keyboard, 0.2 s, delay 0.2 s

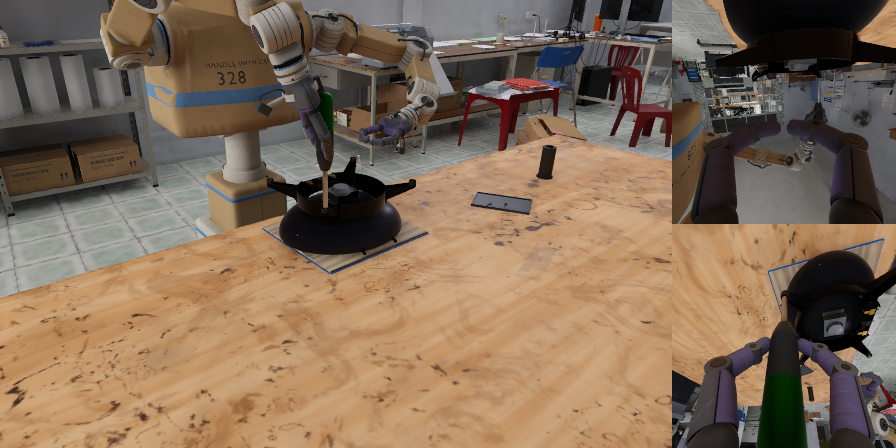R -25 291 934, 32 94 14, -38 0 93, 26, tips 0 -22 146, 0 21 146. L 77 361 1218, -67 17 -72, 73 0 -68, 6, tips 0 11 130, 0 -11 131. Base. Camera 542, 0 43 90, 100 0 0

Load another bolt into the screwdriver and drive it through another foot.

R> f2 x15
